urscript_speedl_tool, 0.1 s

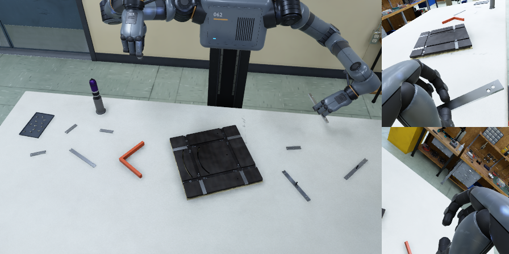R -164 589 873, 0 100 0, -12 0 -99, 9, tips 17 27 107, 25 62 107, 6 44 73, -13 40 65. L 556 972 1017, -24 92 30, 83 3 55, 2, tips 17 -32 108, 25 -55 109, 6 -44 69, -13 -41 62. Base. Camera 1087, 0 73 69, 100 0 0

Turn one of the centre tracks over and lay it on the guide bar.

speedl(in_tool([0.000, 0.000, 0.000, 0.00, 0.00, 0.00]), a=5) # right
rq_move(227) # right
set_thumb([-0.005, -0.026, 0.013]) # right
set_index([-0.001, 0.043, 0.016]) # right
set_middle([0.000, 0.000, 0.015]) # right
set_ring([0.000, 0.000, 0.015]) # right
speedl(in_tool([0.024, -0.090, -0.030, -0.09, 0.38, 0.17]), a=5) # left
rq_move(255) # left
set_thumb([0.000, 0.000, 0.000]) # left
set_index([0.000, 0.000, 0.000]) # left
set_middle([0.000, 0.000, 0.000]) # left
set_ring([0.000, 0.000, 0.000]) # left
set_base([0.000, 0.000, 0.00])
